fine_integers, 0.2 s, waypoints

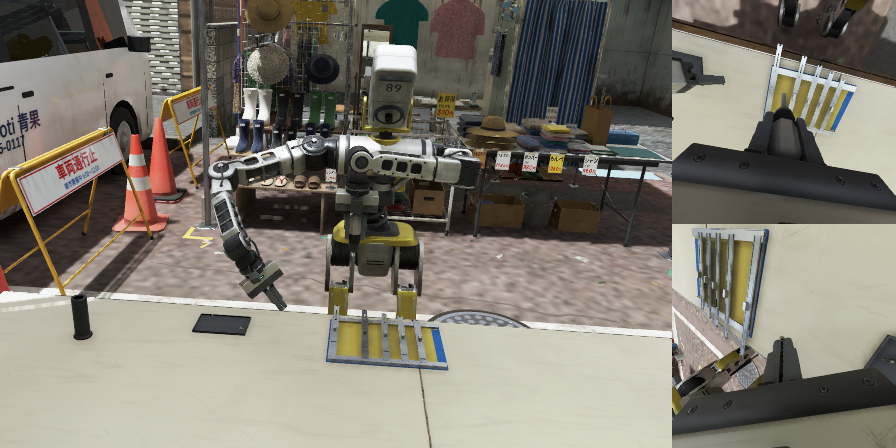R 412 -282 835, 1 59 -81, 45 -72 -52, 2. L 400 -90 1053, -1 0 -100, 3 100 0, 30. Base. Camera 1835 -142 1608, -94 0 -34, -2 100 5
41247,-28196,83466,-24556,-5808,-2048,169,39992,-8968,105318,-503,-31283,22,2989,0,0,0

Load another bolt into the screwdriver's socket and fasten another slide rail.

41311,-24231,84155,-22410,-8280,-3676,0,40860,-10422,105418,-485,-31340,62,0,-4,3,1
